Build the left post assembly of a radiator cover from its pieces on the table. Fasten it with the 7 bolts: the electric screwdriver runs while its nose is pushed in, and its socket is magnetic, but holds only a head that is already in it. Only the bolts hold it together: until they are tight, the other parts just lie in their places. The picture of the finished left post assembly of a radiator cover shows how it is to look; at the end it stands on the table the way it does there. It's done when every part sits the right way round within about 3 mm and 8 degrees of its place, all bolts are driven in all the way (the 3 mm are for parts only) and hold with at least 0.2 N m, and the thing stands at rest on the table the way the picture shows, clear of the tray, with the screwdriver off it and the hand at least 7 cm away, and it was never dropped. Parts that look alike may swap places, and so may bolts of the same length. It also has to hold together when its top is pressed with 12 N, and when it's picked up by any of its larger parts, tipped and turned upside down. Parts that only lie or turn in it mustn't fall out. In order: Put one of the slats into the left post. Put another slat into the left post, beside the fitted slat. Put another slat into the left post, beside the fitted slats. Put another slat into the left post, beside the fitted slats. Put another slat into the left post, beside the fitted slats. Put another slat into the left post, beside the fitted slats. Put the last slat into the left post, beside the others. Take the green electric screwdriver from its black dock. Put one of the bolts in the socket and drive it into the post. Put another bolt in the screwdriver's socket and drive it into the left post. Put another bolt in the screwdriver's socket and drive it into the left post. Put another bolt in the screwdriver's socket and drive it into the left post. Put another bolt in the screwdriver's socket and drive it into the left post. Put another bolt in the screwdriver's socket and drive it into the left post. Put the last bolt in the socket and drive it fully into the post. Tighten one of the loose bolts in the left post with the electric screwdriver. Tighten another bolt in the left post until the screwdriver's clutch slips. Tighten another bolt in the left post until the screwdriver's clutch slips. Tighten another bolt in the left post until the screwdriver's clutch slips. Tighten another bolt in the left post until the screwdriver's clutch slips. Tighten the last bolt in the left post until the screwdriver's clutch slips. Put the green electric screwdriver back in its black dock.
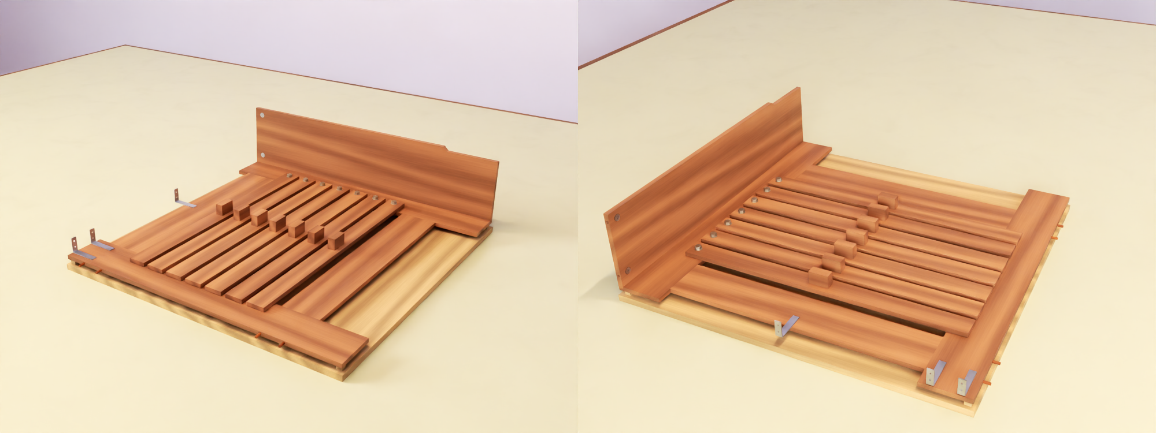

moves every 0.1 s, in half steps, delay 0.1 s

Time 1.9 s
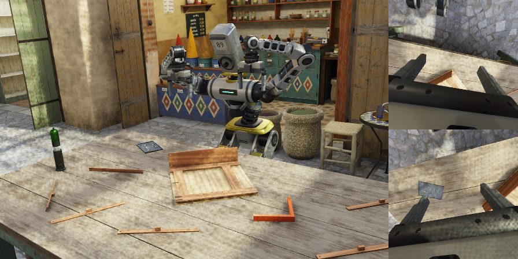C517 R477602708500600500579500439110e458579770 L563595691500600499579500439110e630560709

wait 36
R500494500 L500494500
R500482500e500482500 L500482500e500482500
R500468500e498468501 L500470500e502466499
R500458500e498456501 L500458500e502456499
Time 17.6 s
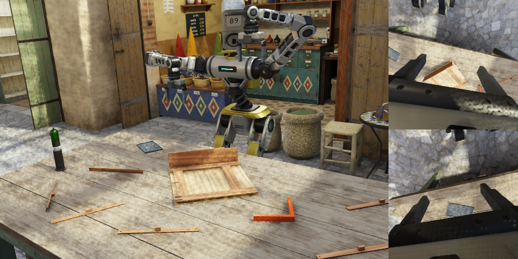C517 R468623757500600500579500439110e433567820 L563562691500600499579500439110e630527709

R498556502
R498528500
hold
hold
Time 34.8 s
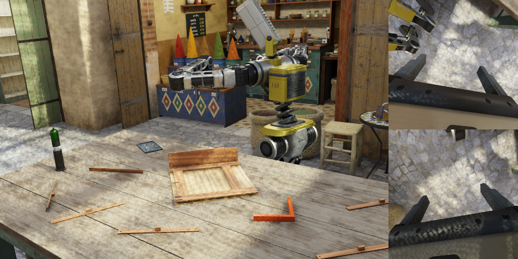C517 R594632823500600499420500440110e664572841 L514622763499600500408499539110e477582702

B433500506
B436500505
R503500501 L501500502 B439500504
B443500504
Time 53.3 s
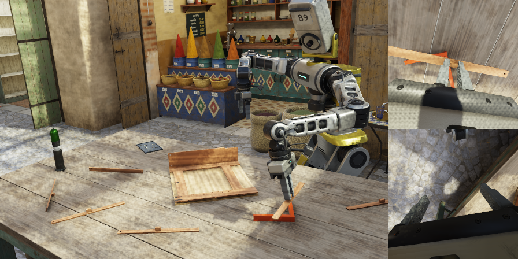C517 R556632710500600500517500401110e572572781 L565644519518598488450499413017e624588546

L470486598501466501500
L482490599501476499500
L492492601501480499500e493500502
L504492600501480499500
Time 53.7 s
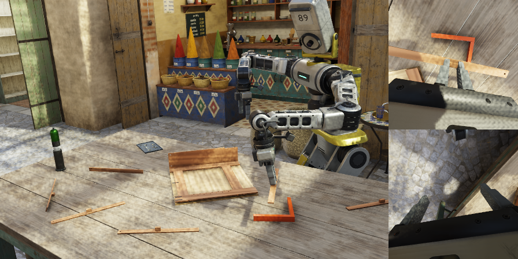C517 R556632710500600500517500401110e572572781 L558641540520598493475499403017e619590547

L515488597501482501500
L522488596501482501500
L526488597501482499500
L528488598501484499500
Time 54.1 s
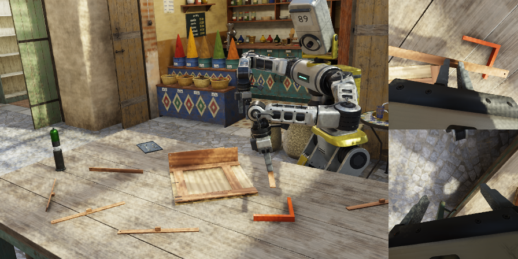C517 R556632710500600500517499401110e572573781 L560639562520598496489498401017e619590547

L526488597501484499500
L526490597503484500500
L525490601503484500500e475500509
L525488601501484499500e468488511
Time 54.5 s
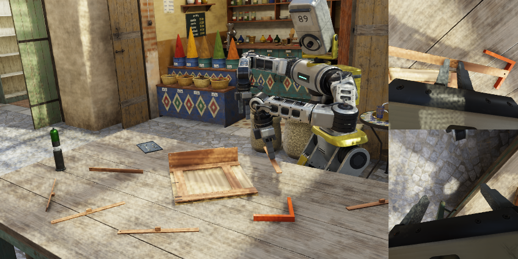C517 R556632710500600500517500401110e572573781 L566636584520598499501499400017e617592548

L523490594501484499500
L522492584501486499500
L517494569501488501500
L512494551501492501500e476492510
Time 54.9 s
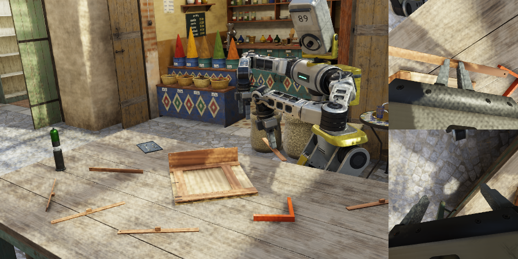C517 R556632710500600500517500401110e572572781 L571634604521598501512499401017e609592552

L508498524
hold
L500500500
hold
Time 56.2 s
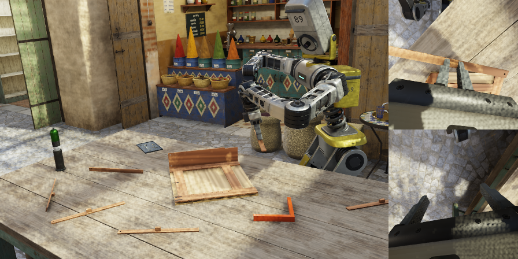C517 R567632731500600500493500400110e598574796 L560634630521598498492499400017e580592567

R498500496500500500500 L502500497500500500500 B500500457
R485500482500494500500 L507500479500494500500 B500500474
R475500471500488500500 L512502464500488500500
R472500468500486500500 L516502459501486498500
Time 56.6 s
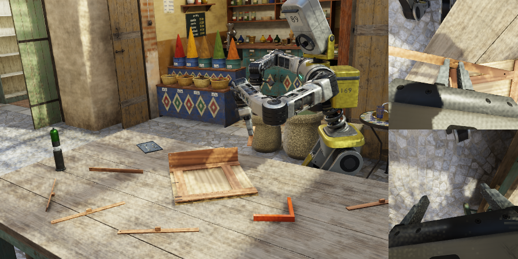C517 R575632740500600499480499402110e615574801 L555633642519598495479499402017e567592577

R478500473500490500500 L514500469501490498500
R488500485 L508498484
R496500495500498500500 L503500495500498500500
L501500498
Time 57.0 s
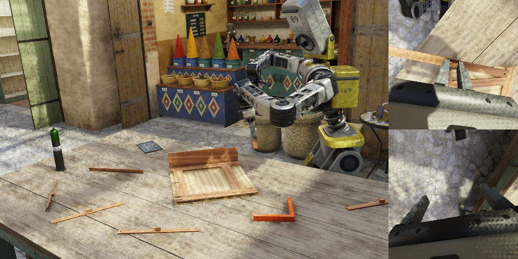C517 R570632735500600499487499401110e606573798 L557634635520598497487500401017e572591570

hold
R500500500
hold
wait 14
L493500492500518500500
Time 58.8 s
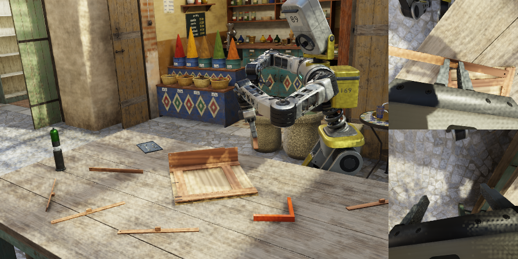C517 R570632735500600499487499401110e606573797 L557634635520598497487500401017e572591570

L480500478500548500500e496482500
L472502472500566500500e496474500
L468504470500570500500e498472499
L469506468500572500500
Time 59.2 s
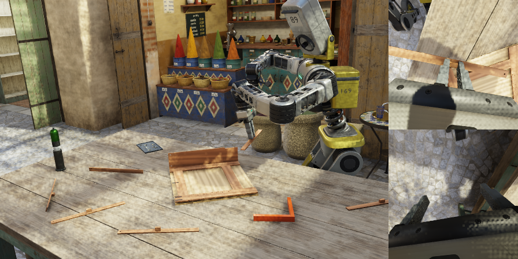C517 R570632735500600499487499401110e606573797 L552634629517598489446500416017e572586570

L469506468499572502500
L466506469499572502500
L464504470500572500500
L465504471500572500500
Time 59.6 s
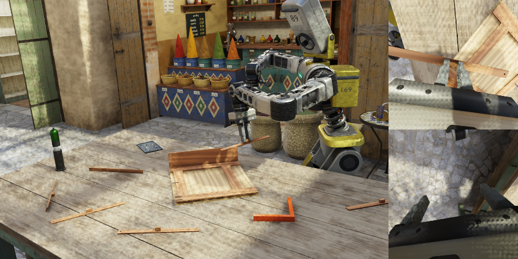C517 R570632735500600499487499401110e606573797 L546635623510598481413499450017e572586569

L465504471500572500500
L468502470500574500500e514488485
L468502470500574500500
L467502472500572500500
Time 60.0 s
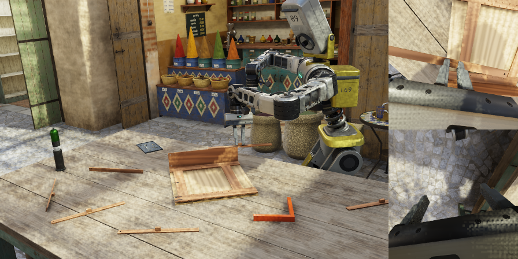C517 R570632735500600499487499401110e606573797 L538636617499598479400500504017e575585566

L466504474500572500500
L465506476500572500500
L467506477502572501500
L468506479502572501500
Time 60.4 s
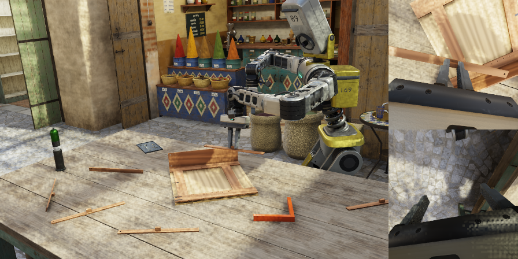C517 R570632735500600499487499401110e606573797 L531637611488598482417500555017e579584563

L469506477499572502500
L472508477499572502500
L476510481500572500500
L478520482500562500500
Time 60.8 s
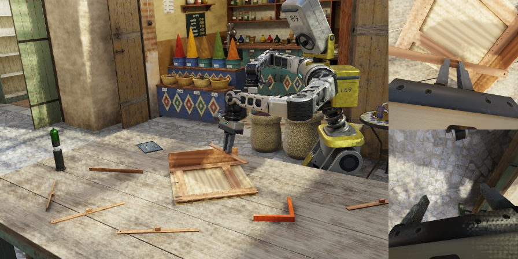C517 R570632735500600499487499401110e606573797 L524639606480598491458500591017e584584559

L476538477500546500500
L481554479500528500500
L489562490
L496556498
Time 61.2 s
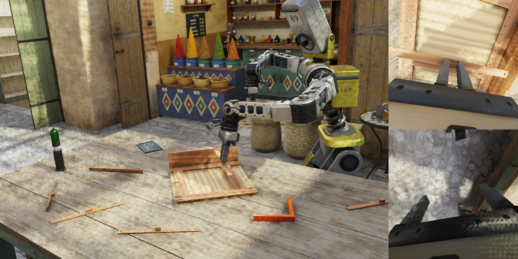C517 R570632735500600499487499401110e606573797 L520648602479598497487500599017e586586557

L497544501
L499526502
hold
hold
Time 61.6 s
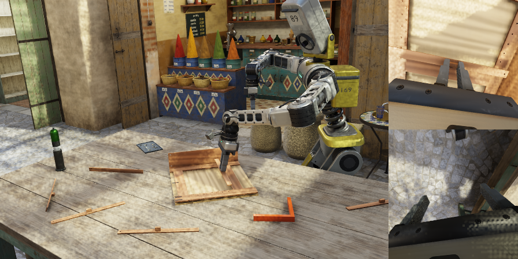C517 R570632735500600499487499401110e606573797 L519656602479598497487500599017e586589558

hold
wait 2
L500500500500502500500
hold
hold
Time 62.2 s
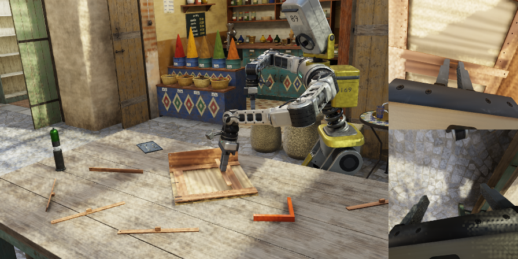C517 R570632735500600499487499401110e606573797 L519656602479598497488500599017e586589558

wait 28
L500510500502500501500
L499520502
L497524501502500501500
L497522501
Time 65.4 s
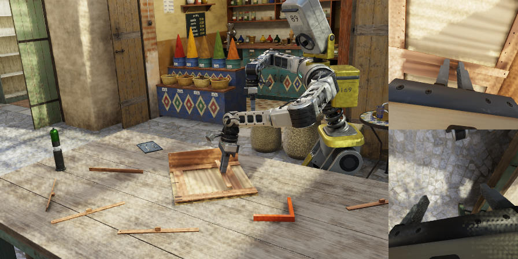C517 R570632735500600499487499401110e606573797 L519658602479598498488500599017e586589558

L500516500
L500512500
L500510500
L500508500
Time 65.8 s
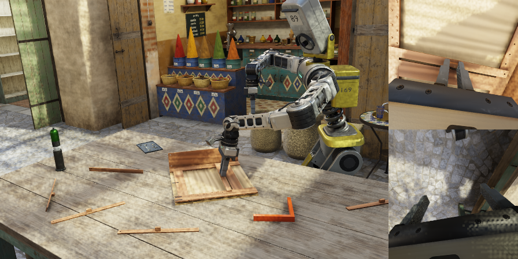C517 R570632735500600499487499401110e606573797 L519662602478598498488499599017e585591559

L500506500
L497506501
hold
L497506496
L499506497
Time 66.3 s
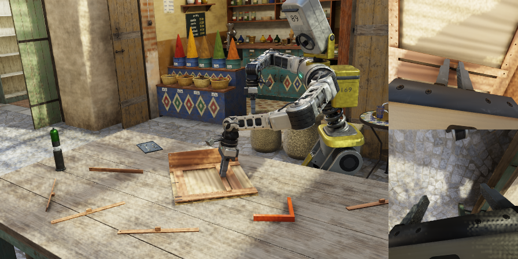C517 R570632735500600499487499401110e606573797 L519662602478598498488499599017e585591559

L504504497
L505504498
L506504501
L505504503
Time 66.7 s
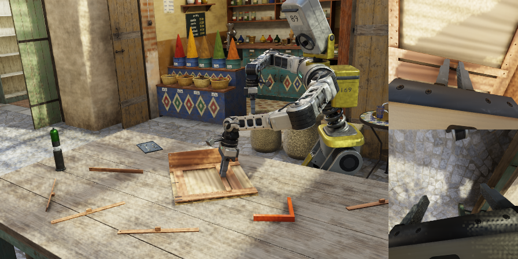C517 R570632735500600499487499401110e606573797 L519662602478597498488499599017e586591559

L503506504
L498504504
L496502503
L496504500
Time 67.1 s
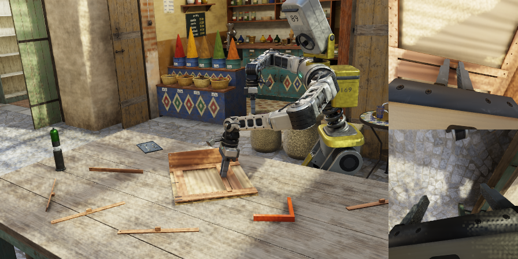C517 R570632735500600499488499401110e606573797 L519663602478598498488499599017e585591559

L496504498
L500504496
hold
L499502493
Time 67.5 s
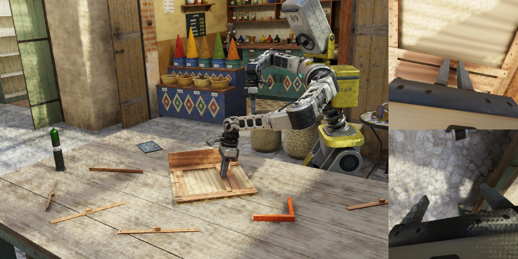C517 R570632735500600499487499401110e606573797 L519663602478598498487499599017e585591559

hold
hold
L500502496
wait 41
L500502496500500500515
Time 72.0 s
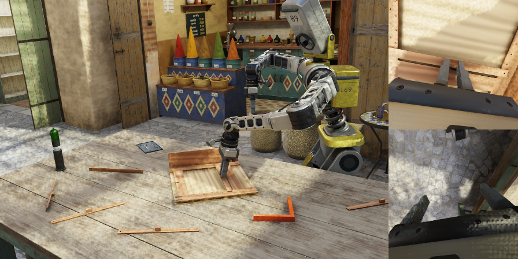C517 R570632735500600499487499401110e606573797 L519663602478598499488499599017e586591559

L502496496
L501484498
L500464500
L500452500
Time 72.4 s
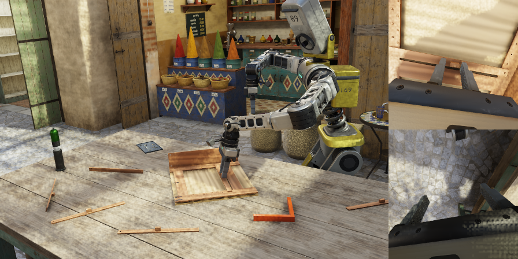C517 R570632735500600499488499401110e606573797 L519661601478598499487499599032e586590558

L500452500
L503462499
L500478500
L500494500
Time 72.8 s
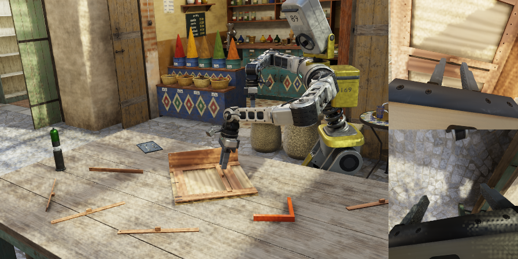C517 R570632735500600499487499401110e606573797 L520652601478598498488499599032e587588557

hold
hold
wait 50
L498500495500498500500
L494500477499492502500
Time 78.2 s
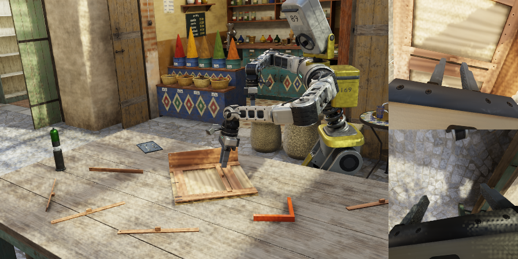C517 R570632735500600499487499401110e606573797 L520651601478598499488499599032e587588557

L490500454499484506500
L486500435497480510500
L485500418496476512500
L484500404496472512500
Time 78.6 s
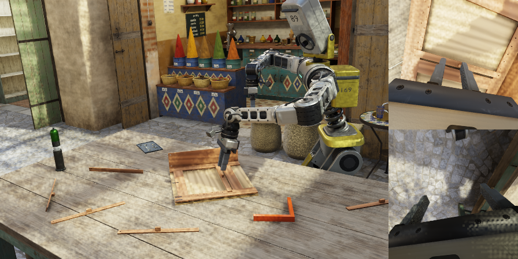C517 R570632735500600499487499401110e606573797 L518651592474597495478499597032e591587555

L482500394495470513500
L484500391494468512500
L486498392494468512500
L483500393491470513500
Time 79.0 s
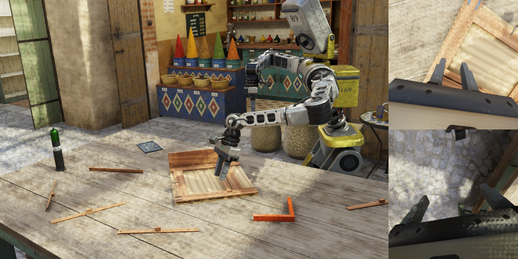C517 R570632735500600499487499401110e606573797 L514651570468594485456499590032e597585552

L483504393489470512500
L486502396490468511500
L490500396490468511500
L497500395489468512500
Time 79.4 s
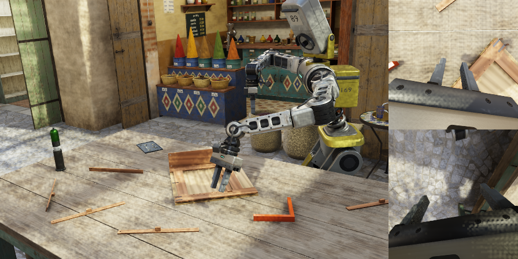C517 R570632735500600499487499401110e606573797 L511651546465589471436500577032e599586551

L507498394487466512500
L523496393487466509500
L533496396487470507504
L539498401490476506500
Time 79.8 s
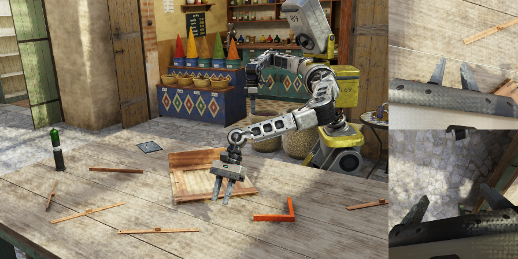C517 R570632735500600499487499401110e606573797 L512651522467583455419500558032e600586551

L544500408491480504503
L555498414492482503500
L562498417492484503503
L569500421494484504500
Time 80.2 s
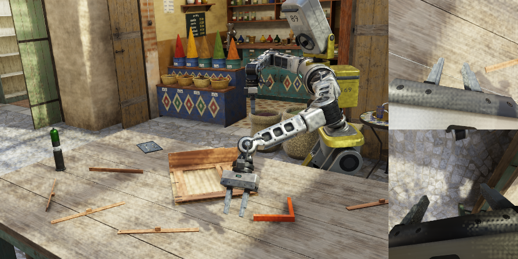C517 R570632735500600499487499401110e606573797 L524650499474578443410500543042e605584549

L576504426494484504503
L580502426492484503500
L582500427492484503500
L580498431493484501500e530492495
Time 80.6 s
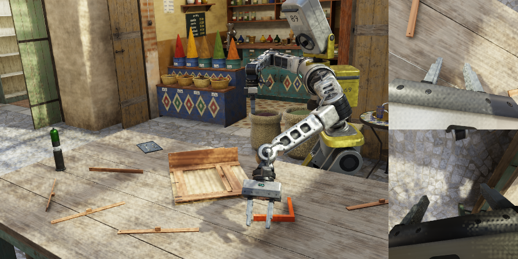C517 R570632735500600499487499401110e606573797 L539651485478575437406500533045e611582548

L574496434493486501505
L564498441495486502500
L554502451495486502500
L536514469
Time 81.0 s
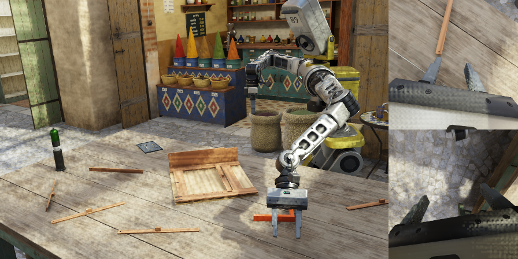C517 R570632735500600499488499401110e606574797 L555650470485571432402500522050e616580547

L519516485
L507510495
hold
hold
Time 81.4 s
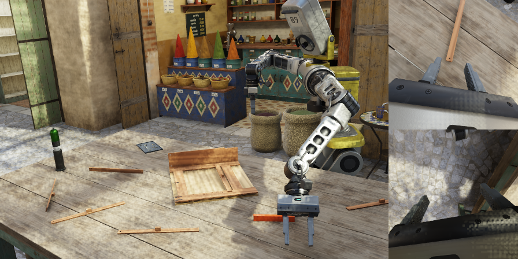C517 R570632735500600499487499401110e606574797 L561653466487570430402500519050e615581547

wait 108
R500498500
L500498500e504508500
hold
Re503518499 Le512518499
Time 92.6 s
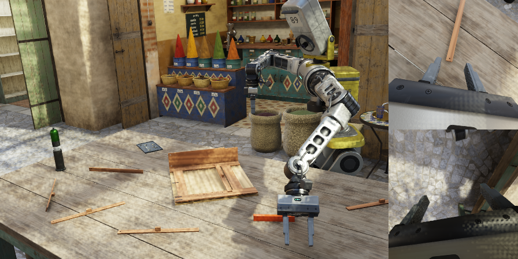C517 R570632735500600499488499401110e606574797 L560653466487570430402500519050e616581547

Re503524499 Le516524499
Re503526499 Le516528499
Re501522498 L501498498e513524500
Re499520497 Le512524499
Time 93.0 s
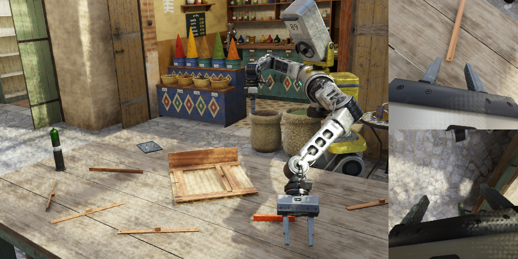C517 R570632735500600499487499401110e607580797 L560653466487570430402501519050e619587546

L498500499e509520500
R500502500 L500502500
Re500512500 Le504512500
hold
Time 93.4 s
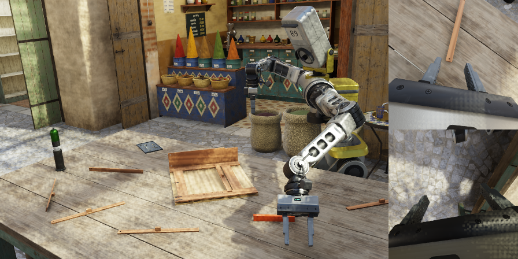C517 R570632735500600499487499401110e607582797 L560653466487570430402501519050e621590546

hold
hold
hold
hold
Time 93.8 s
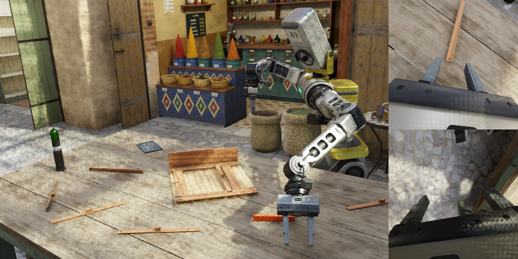C517 R570632735500600499487499401110e607583797 L560653465487570430402501519050e621591546

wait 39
L501502498
L500512487495502502500
L497526471487502503500
L495536462483504503500
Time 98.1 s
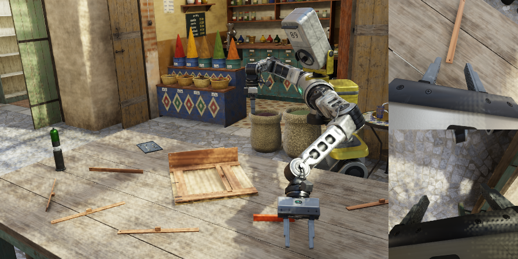C517 R570632735500600499487499401110e607583797 L560655463486568428402500519050e620592546

L493540456483504503496
L498536461485504503500
L501532471487502503488
L502526483
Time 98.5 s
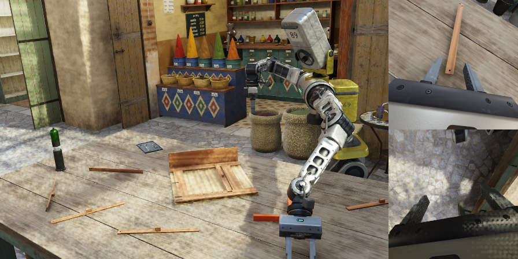C517 R570632735500600499488499401110e607584797 L560663455483559421402501522034e613599547

L501524494
L501514498
L500508500500502500500
hold
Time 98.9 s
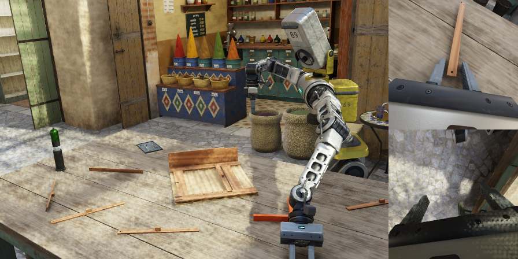C517 R570632735500600499487499401110e607583797 L560666453482557420402500522034e609603548

L500508500501500498486
hold
hold
hold
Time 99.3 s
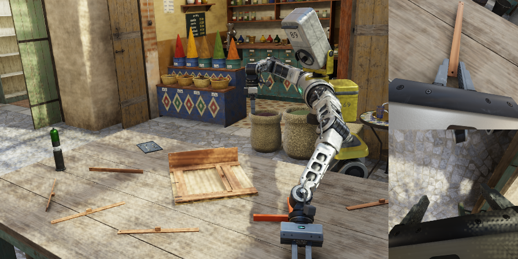C517 R570632735500600499487499401110e607583797 L559666453482557420403500523021e609603548

L502508501501500498493
hold
L502508501501500498491
hold
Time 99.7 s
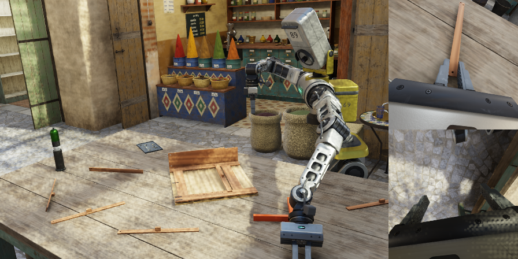C517 R570632735500600499487499401110e607584797 L559666453481557420403500523018e609603548

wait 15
L504508502503498499500
L515510514503494499500
L531510532501490498500
L543510549503486499500
